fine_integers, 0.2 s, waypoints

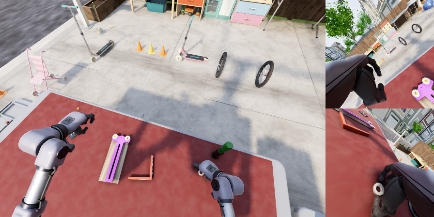R 331 -227 759, 0 0 -100, 80 60 0, 27, tips 15 18 109, 24 75 110, 5 44 74, -11 40 66, -27 37 60. L 509 359 1028, 26 0 -97, -91 35 -24, 9, tips 16 -29 108, 22 -63 110, 5 -43 74, -11 -40 66, -27 -37 59. Base. Head 0 58. Camera 229 0 1627, 53 0 -85, 0 -100 0
33073,-22660,75863,14007,28108,59,2659,1527,1804,10860,2350,7542,10992,500,4384,7422,-1131,4017,6621,-2701,3747,5967,50895,35898,102756,-16693,23968,-2223,938,1569,-2909,10841,2237,-6346,10971,500,-4348,7420,-1131,-4014,6612,-2699,-3731,5906,0,0,0,-14,10121

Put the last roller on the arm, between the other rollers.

33097,-22636,75608,13975,28112,49,2669,1533,1788,10859,2374,7542,10989,500,4384,7431,-1148,4015,6630,-2702,3745,5975,50907,35908,102765,-16692,23967,-2223,881,1579,-2990,10838,2300,-6345,10970,500,-4355,7365,-1136,-4017,6557,-2722,-3725,5915,-5,13,-2,13,10125
